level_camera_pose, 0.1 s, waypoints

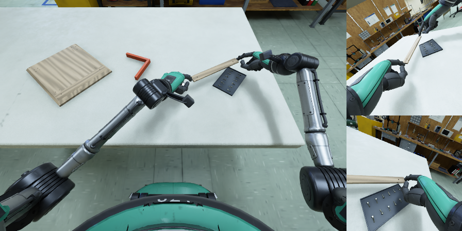R 296 453 475, -33 93 16, 4 -16 99, 0, tips 32 78 94, 30 112 120, 5 41 64, -10 38 58, -22 37 55. L 33 455 367, 24 95 21, -35 29 -89, 0, tips 32 -78 94, 29 -109 122, 5 -40 64, -10 -37 59, -22 -38 54. Base. Head 0 52. Camera 503, 0 87 50, 100 0 0
R574613369467593516504484599000t500500500i500500500m500500500r500500500l500500500 L508614342524595521465529411000t500500500i500500500m500500500r500500500l500500500 B500500500 E500500

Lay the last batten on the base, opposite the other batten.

R571613385469594517505483598000i504493502m500499501 L510614354523595522468529410000t500500499i503492496l499501501 B501501500 E503500
